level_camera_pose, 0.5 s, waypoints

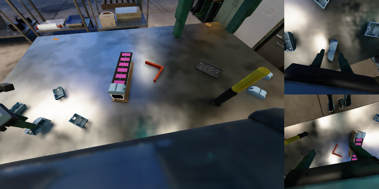R 129 92 214, 0 100 0, -99 0 -17, 110. L -465 383 101, 0 100 1, 87 1 -49, 46. Base. Camera 1215, 0 85 52, 100 0 0
R532523303500600500401500483110 L384596275500600501587501451046 B500500500

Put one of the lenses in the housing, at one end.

L384604275499600502587502451046
